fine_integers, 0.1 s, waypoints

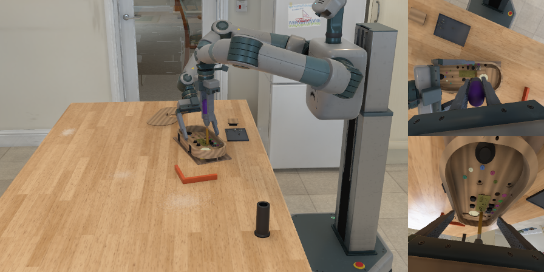R 593 42 828, -24 67 -70, -94 -33 0, 128. L 568 58 911, -3 -2 -100, -50 87 0, 34. Base. Camera 646 1947 1562, -3 -93 -36, -100 4 -1
59308,4157,82822,-20782,14677,8756,12800,56814,5834,91128,8024,-30028,188,3442,0,0,0

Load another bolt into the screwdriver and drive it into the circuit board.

59317,4098,82826,-20824,14699,8745,12800,56783,5870,91037,8025,-30027,176,2443,-17,-64,-2
